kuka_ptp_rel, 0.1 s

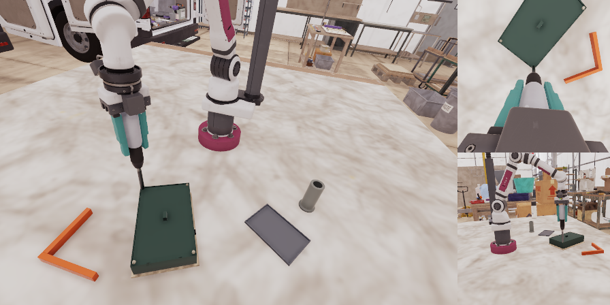R joints 16 19 104 -18 65 -94, 368 -110 953, 2 -1 -100, 87 -50 2, 34. Camera 697 155 1258, -78 -12 -62, -23 97 10

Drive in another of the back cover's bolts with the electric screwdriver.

PTP_REL {A1 0.47, A2 0.88, A3 -1.31, A4 0.06, A5 1.27, A6 -1.10}
GRIP(0.0)
